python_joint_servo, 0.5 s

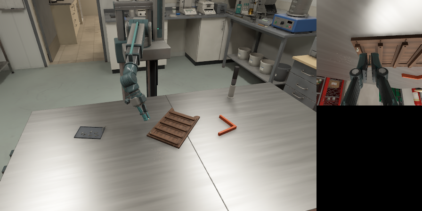R joints 16 76 64 64 29 -59 110, 695 -81 83, 42 32 -85, -67 74 -5, 6. Torso joints 689. Base. Camera 1616 -243 773, -81 20 -55, 24 97 0
arm.servo_j([0.273, 1.325, 0.064, 0.064, 0.509, -1.029, 1.916])
arm.gripper.move(0.006)
torso.move(0.689)
base.move(0.000, 0.000, 0.000)

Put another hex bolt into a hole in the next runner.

arm.servo_j([0.284, 1.195, 0.066, 0.067, 0.924, -0.922, 1.525])
arm.gripper.move(0.005)
